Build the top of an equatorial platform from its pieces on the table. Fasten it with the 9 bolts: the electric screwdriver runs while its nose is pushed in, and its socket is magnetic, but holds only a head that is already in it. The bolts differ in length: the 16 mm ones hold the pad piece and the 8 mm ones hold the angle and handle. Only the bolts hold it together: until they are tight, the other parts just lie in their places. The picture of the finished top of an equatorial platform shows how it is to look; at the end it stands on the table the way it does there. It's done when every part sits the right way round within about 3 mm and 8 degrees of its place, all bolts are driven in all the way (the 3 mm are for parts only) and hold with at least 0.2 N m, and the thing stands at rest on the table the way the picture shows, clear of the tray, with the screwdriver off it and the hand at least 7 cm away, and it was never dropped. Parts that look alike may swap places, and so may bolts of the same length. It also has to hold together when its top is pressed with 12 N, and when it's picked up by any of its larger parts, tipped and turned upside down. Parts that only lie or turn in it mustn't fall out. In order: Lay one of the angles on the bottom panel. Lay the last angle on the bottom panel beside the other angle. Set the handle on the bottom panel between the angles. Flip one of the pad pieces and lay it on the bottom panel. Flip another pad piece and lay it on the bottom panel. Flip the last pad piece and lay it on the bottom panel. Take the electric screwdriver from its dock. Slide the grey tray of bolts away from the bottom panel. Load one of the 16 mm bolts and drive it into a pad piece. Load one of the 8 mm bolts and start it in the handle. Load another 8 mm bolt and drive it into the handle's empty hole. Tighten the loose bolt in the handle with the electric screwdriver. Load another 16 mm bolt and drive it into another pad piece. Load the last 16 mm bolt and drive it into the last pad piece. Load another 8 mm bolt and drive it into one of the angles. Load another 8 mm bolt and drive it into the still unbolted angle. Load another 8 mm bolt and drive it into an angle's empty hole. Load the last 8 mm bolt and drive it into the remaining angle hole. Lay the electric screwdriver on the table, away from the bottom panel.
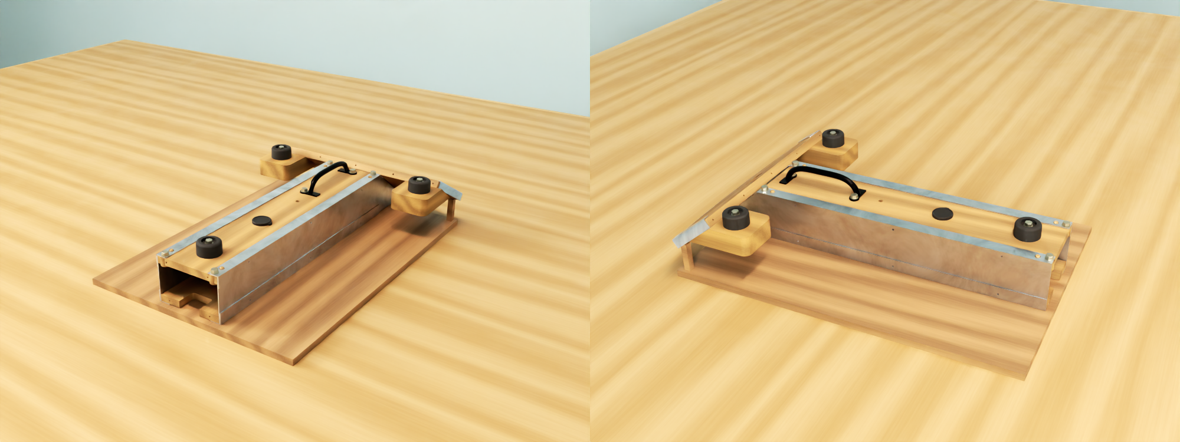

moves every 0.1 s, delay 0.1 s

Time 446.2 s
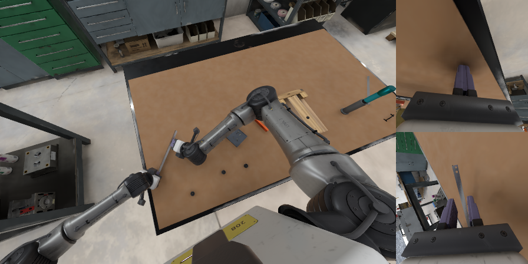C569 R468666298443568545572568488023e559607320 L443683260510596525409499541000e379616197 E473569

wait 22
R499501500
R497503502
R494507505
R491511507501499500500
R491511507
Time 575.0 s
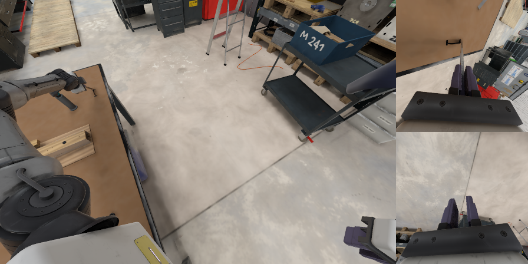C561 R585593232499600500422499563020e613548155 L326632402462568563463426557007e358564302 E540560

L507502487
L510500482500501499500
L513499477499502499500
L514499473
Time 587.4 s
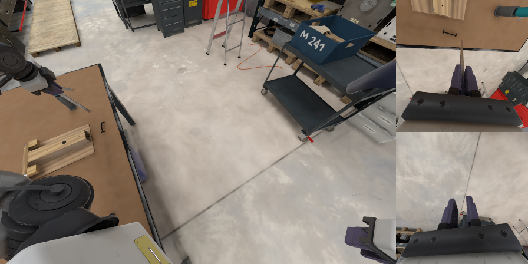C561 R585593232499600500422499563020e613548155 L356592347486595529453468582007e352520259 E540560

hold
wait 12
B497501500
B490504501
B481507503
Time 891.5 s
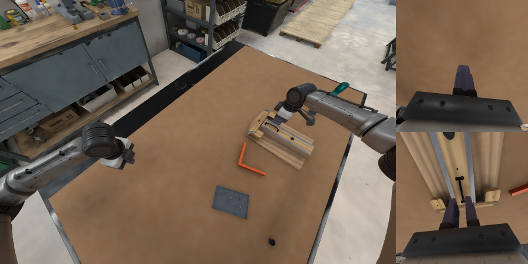C560 R603640345500600499436499423016e627572270 L436629289501600501519499598000e368599247 E500560

R500487500e501488499 L500487500e500487500
R500480500e500479500 L500480500e500478499
R500477501e500475500 L500477501e500475499
R500478500e500477500 L500478500e501477499
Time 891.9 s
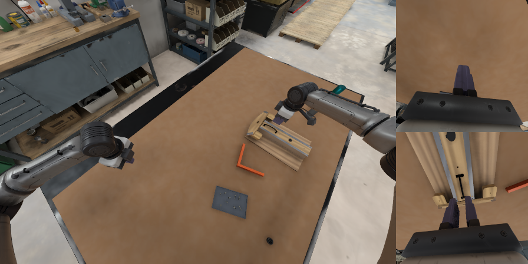C560 R603636348500600499436499423016e627569273 L436625292501600501519499598000e368596250 E500560

R500481500e500481500 L500482500e501481499
R500489500 L500489500
hold
hold
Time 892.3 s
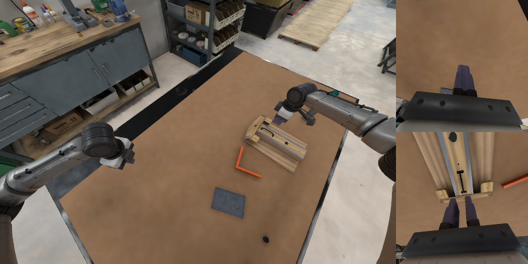C560 R601640345500600499436499423016e625572270 L433629289501600501520499598000e365599248 E500560

hold
hold
hold
hold
hold
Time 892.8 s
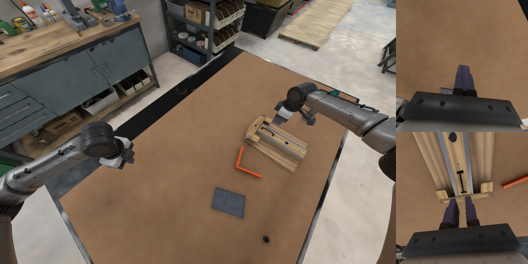C560 R601640344500600499436499423016e625572270 L433628289501600501520499598000e365599248 E500560

B500500499
B500500496
B501501490
B501502483
B502502477
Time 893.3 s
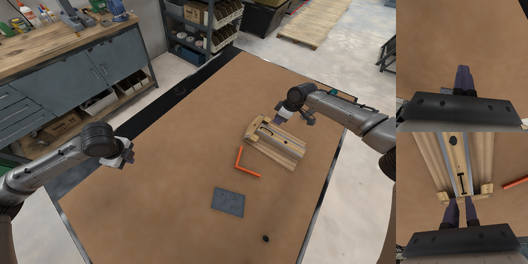C560 R601640344500600499435499424016e625572269 L434628290501600501520499598000e366599249 E500560

B502502472
B502503466
B503504460
B503505455
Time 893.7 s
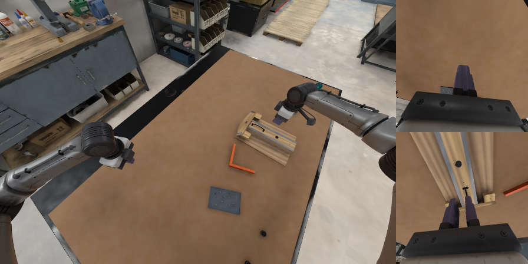C560 R602638345500600499435499424016e625570270 L434627292501600501521499598000e365597252 E500560

L500500500 B504505450
B504506445
B504507441
B504508437
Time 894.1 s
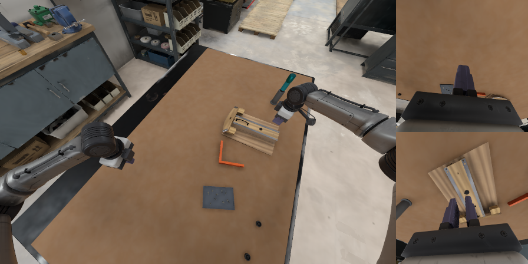C560 R602639344500600499435499424016e625571268 L434628291501600501521499598000e365598251 E500560

B504509433
B504510430
B503511426
B503512423
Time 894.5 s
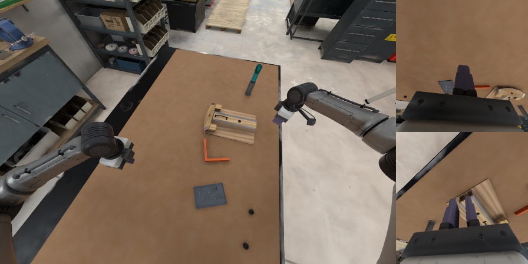C560 R603640342500600499434499425016e626572266 L434628290501600501522499598000e366599250 E500560

B503512421
B502513419
B501514418
R500501499500500500500 B500514417
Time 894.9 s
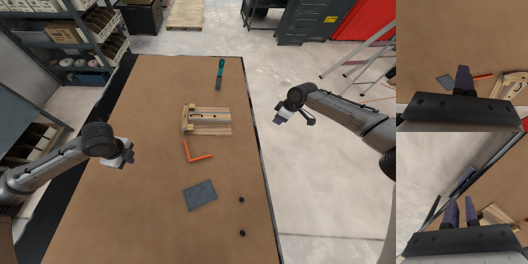C559 R602633346500600499432499426016e623566270 L432622298501600501524499597000e363593260 E500560

B499514416
B499514416
B498514416
B496514417
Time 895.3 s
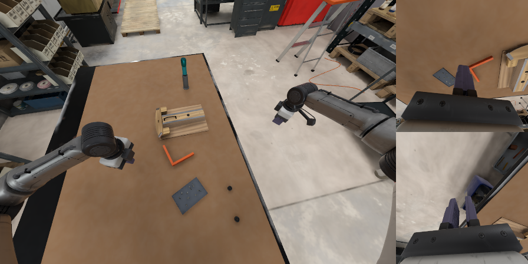C560 R601637342500600499434499425016e623569267 L432626292501600500522499597000e363596253 E500560

R500500499 B496514418
B495513419
B494511422
B495510424
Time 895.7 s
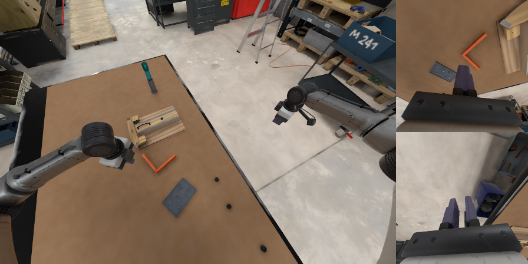C560 R603640342500600499433499426016e625573266 L434629293501600501523499597000e365600254 E500560

B495510427
B494509430
B493508434
B494507438
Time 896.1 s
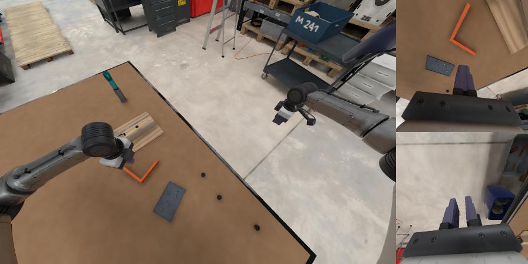C560 R602638343500600499434499425016e625570267 L433627291501600501522499598000e365597251 E500560

B495506442
B495504446
B495504451
B496504457
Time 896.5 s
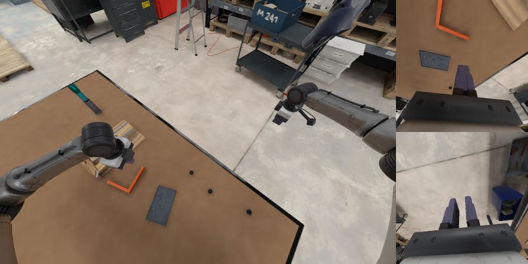C560 R598640344500600499435499424016e622572269 L430628292501600501521499598000e362599252 E500560

B496503462
B496502467
B497501473
B498501479
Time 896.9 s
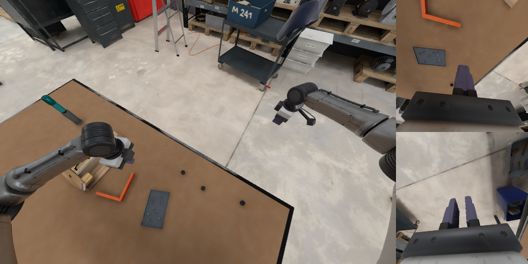C559 R599635350500600499435499424016e622567275 L431623297501600501521499598000e363594256 E500560

B499501485
B499501491
hold
hold
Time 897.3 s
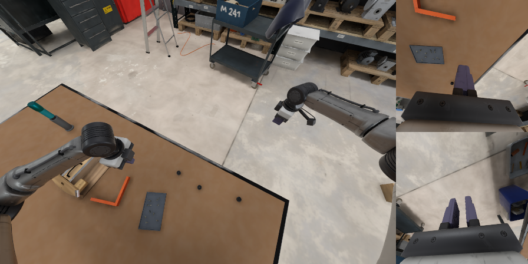C560 R600634346500600499436499423016e625566272 L433623291501600501519499598000e365593249 E500560

hold
hold
hold
hold
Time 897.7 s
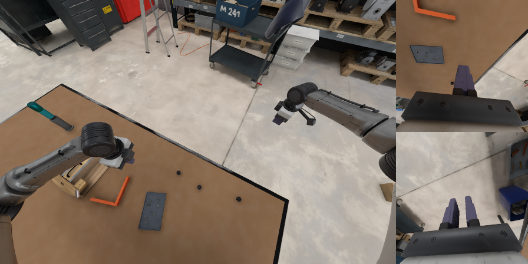C560 R600634347500600499436499423016e625566272 L433623291501600501519499598000e365593249 E500560

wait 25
R499500499500499500528
R495501498500497500500
R490503495500494500500
R483504492500489500500
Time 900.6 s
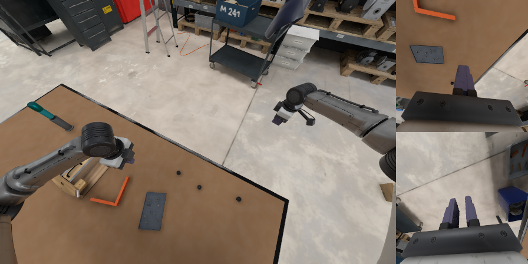C560 R599634346500600499439499421016e625566272 L433623291501600501519499598000e365593249 E500560

R476505489500484500500
R469506486500480500500
R463507484500476500500
R458508482500474500500e494499506
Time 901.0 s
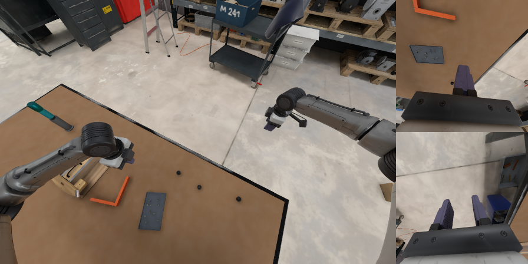C560 R587636340501600499462500408044e625567272 L433623291501600501519499598000e365593249 E500560

R456509481500472501500
R456510479500471501500
R458511477500471500500
R460512478500473500500
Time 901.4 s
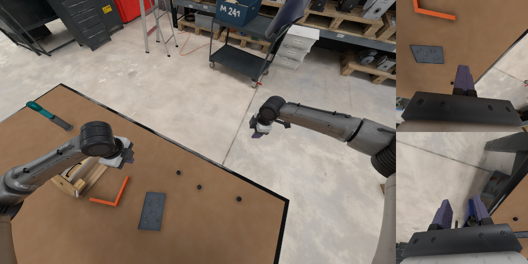C560 R568640331500600500504500400044e622567275 L433622291501600501519499598000e365593249 E500560

R462511479500474500500e486502511
R463508481500474500500
R462507482500474501500
R458509480500473501500
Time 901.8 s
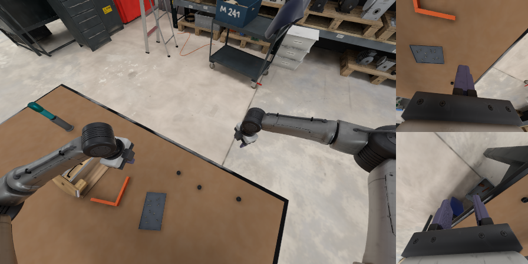C560 R552645322501600500544500410044e616569279 L433623291501600501519499598000e365593249 E500560

R455510479500472500500
R455512480500471500500e470505518
R457513481500471500500
R459510481500473500500
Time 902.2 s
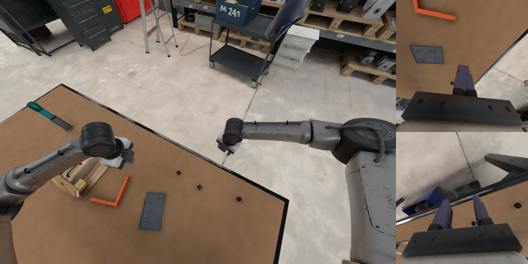C560 R532650313500600501578500437044e605572286 L433622291501600501519499598000e365593249 E500560

R460508481500474500500
R461509481500474500500
R461510480500474500500
R460511479500473501500e463506510
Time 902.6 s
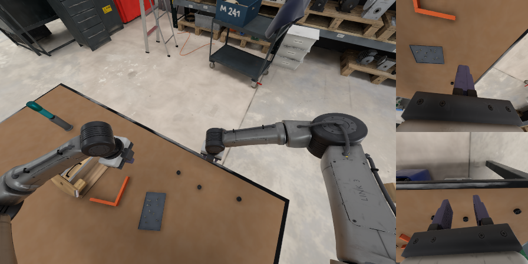C560 R515653304500600501596500473044e590574292 L433622291501600501519499598000e365593249 E500560

R459511478500472501500
R459509479500472500500
R459507480500472500500
R462506481500473500500
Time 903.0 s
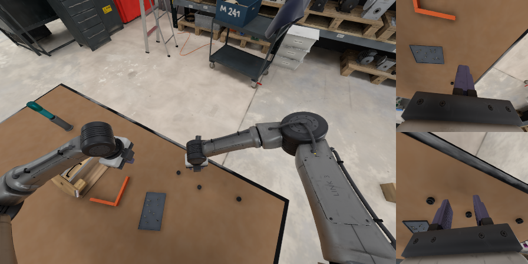C560 R497658295500600501599500516044e573578296 L433622291501600501519499598000e365593249 E500560

R466507483500476500500
R471506487500480500500
R476504490500485501500
R483504494500490501500
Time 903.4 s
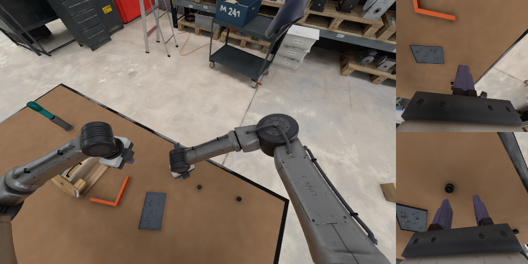C560 R483660289500600501587500548044e558581297 L433622291501600501519499598000e365593249 E500560

R490503497500493500500
R496502499
hold
R500500500
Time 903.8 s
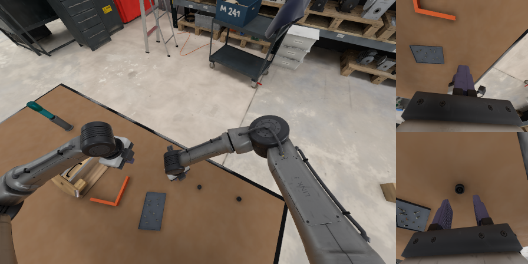C560 R479662287499600501583500556044e552582296 L433622291501600501519499598000e365593249 E500560

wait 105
R500500500500500500495
R499503501
R497507503500500500495
R495512505e492505498
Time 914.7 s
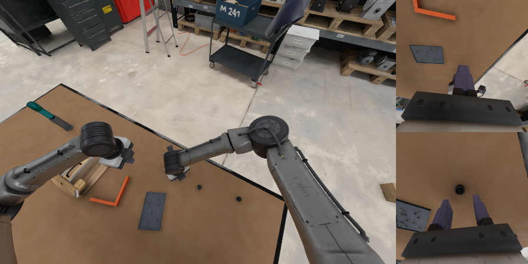C560 R479662288499600501583500556043e552582296 L433622291501600501519499598000e365593249 E500560

R494514507500500500495
R495513506
R497512503500500500496
R498508502
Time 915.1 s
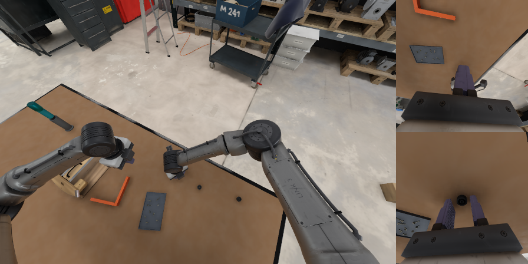C560 R477669290499600501583500556031e549586295 L433622291501600501519499598000e365593249 E500560

R499505501
hold
hold
hold
R500500501
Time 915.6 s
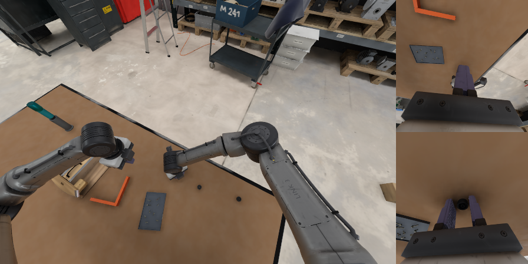C560 R476670290499600501583500556030e548588294 L433622291501600501519499598000e365593249 E500560

hold
R500500500
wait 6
R500500500500500500495
hold
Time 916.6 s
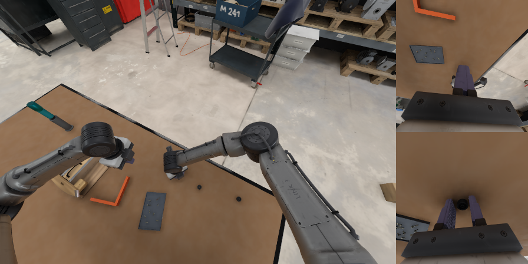C560 R476670291499600501583500556030e548588294 L433622291501600501519499598000e365593249 E500560

R500500500500500500495
R500500500500500500495
hold
hold
hold
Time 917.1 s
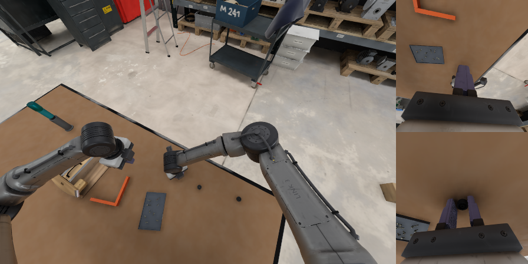C560 R476670291499600501583500556025e548588294 L433622291501600501519499598000e365593249 E500560

R500500500500500500495
hold
hold
R500500500500500500495
hold
R500500500500500500504
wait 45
R500499500 L502499500500500498532
R500496500 L506497500500499496500
